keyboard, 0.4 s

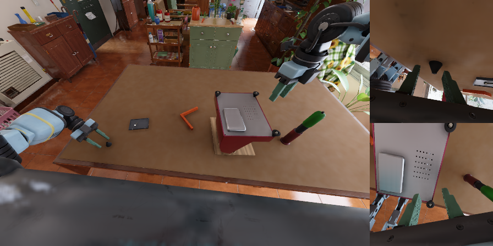R 339 293 350, 0 100 -1, 91 0 41, 42. L -430 574 314, 68 67 -30, 41 0 91, 44. Base. Camera 605, 0 79 61, 100 0 0

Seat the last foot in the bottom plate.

L> d11 f12 w1
